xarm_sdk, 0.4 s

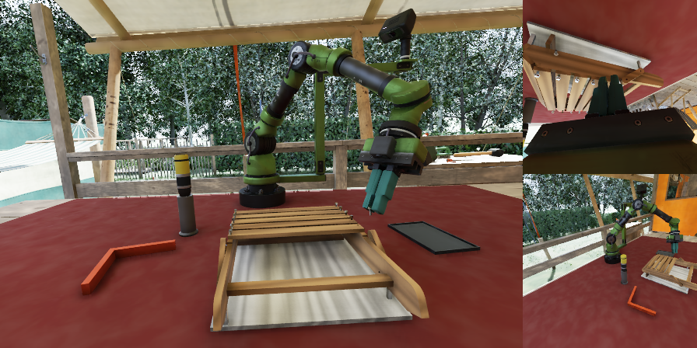R 441 219 111, 30 -41 -86, 80 60 -1, 6. Camera 864 39 243, -99 -4 -16, -4 100 -5
arm.set_servo_cartesian([441.3, 218.9, 111.0, -179.3, 30.6, 127.6])
arm.set_gripper_position(55)

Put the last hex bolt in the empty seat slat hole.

arm.set_servo_cartesian([452.3, 201.5, 106.1, -179.6, 39.9, 101.8])
arm.set_gripper_position(1)
